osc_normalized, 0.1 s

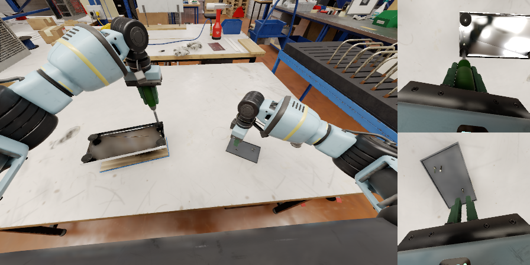R 537 -206 59, 0 0 -100, -78 62 0, 12. L 631 143 236, 0 0 -100, 0 100 0, 31. Base. Camera 194 -6 541, 65 -5 -76, -8 -100 0

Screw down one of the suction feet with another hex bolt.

[0.000, 0.000, 0.000, 0.000, 0.000, 0.000, 0.78, -0.002, 0.006, -0.001, 0.000, 0.000, 0.000, 0.98, 0.000, 0.000, 0.000]
